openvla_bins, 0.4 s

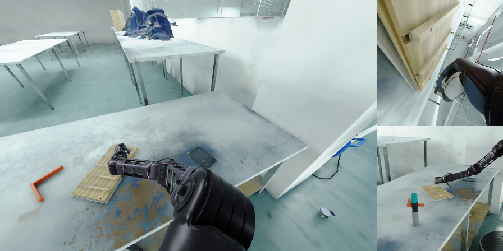R -353 139 766, 32 -17 93, -94 -21 28, 0, tips 15 34 90, 16 43 91, 5 37 60, -8 34 53, -18 33 48. Base. Head -70 39. Camera 639, 0 -78 -63

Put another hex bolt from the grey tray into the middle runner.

138 124 115 92 119 138 0 128 128 128 128 128 128 128 128 128 128 128 128 128 128 128 128 128 128 128 128
